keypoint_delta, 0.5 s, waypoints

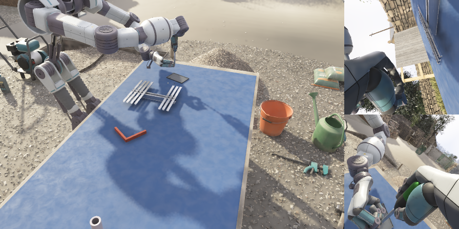R 29 676 1687, 2 98 20, -7 -20 98, 21, tips 21 36 153, 34 77 155, 9 77 154. L 34 806 1689, 98 18 -4, -1 27 96, 0, tips 25 -50 133, 28 -65 135, 9 -55 84. Base. Camera 968, 1 59 81, 100 -2 0

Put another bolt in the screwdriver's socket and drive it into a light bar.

R490498502507497511525503481t504527491i497483494m499492496 L500500499500499501500499501t500498499i501502499m500500500 B500500500
